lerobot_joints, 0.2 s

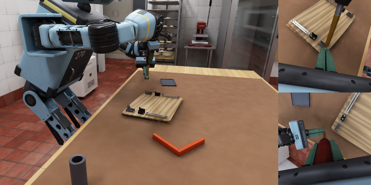R joints 121 26 -81 97 108 -80 41, 481 -13 218, -13 40 -91, 46 -78 -42, 30. L joints 77 42 -57 123 66 -63 -2, 460 52 100, 24 -66 -72, -94 -33 0, 2. Torso joints 370. Base. Camera 662 -1072 426, -20 92 -35, 98 22 2
{"right_j1.pos": 121.2, "right_j2.pos": 26.3, "right_j3.pos": -80.8, "right_j4.pos": 97.0, "right_j5.pos": 107.9, "right_j6.pos": -79.7, "right_j7.pos": 41.4, "right_grip.pos": 28, "left_j1.pos": 76.9, "left_j2.pos": 41.9, "left_j3.pos": -57.2, "left_j4.pos": 123.1, "left_j5.pos": 66.0, "left_j6.pos": -62.7, "left_j7.pos": -2.3, "left_grip.pos": 1, "t1.pos": 369.8, "forward.pos": 0.0, "left.pos": 0.0, "turn_left.pos": 0.0}

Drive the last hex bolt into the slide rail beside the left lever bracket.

{"right_j1.pos": 120.9, "right_j2.pos": 25.9, "right_j3.pos": -81.1, "right_j4.pos": 96.9, "right_j5.pos": 107.5, "right_j6.pos": -79.5, "right_j7.pos": 42.2, "right_grip.pos": 0, "left_j1.pos": 77.0, "left_j2.pos": 41.9, "left_j3.pos": -57.2, "left_j4.pos": 123.2, "left_j5.pos": 66.1, "left_j6.pos": -62.8, "left_j7.pos": -2.3, "left_grip.pos": 0, "t1.pos": 369.8, "forward.pos": 0.0, "left.pos": -0.1, "turn_left.pos": 0.0}
